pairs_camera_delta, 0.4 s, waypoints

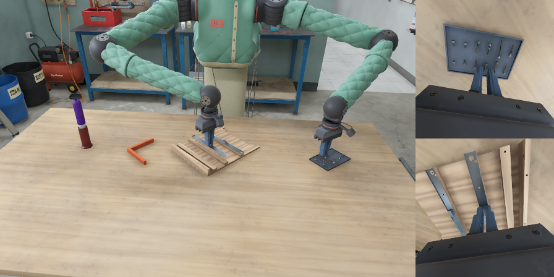R 7 16 1292, 0 85 53, -75 35 -56, 7. L 489 57 1303, -1 85 53, -86 26 -43, 11. Base. Camera 760, 0 -85 -53

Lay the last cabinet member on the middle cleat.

R: position x=+1 y=+13 z=+9 rotation rx=+0.1 ry=-0.2 rz=-0.1 grip=-7 | L: position x=+0 y=-1 z=+0 | base forward=+0 left=+0 turn_left=+0.0
